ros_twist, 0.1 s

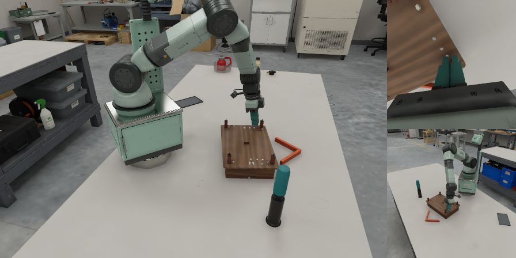R 122 477 95, 10 16 -98, -65 76 6, 6. Camera 920 -245 697, -76 39 -52, 46 89 -2

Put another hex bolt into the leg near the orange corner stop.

twist: {linear: {x: 0.001, y: 0.004, z: -0.009}, angular: {x: 0.00, y: 0.00, z: 0.00}}
gripper: {position: 0.000}
